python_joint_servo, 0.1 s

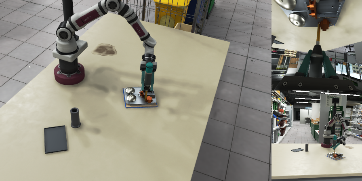R joints -18 48 95 -89 72 117, 483 -54 884, 28 -77 -57, 94 34 0, 33. Camera 786 -1160 1820, -24 73 -64, 93 36 7
arm.servo_j([-0.311, 0.836, 1.655, -1.549, 1.264, 2.034])
arm.gripper.move(0.033)

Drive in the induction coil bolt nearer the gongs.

arm.servo_j([-0.311, 0.835, 1.658, -1.549, 1.261, 2.037])
arm.gripper.move(0.000)
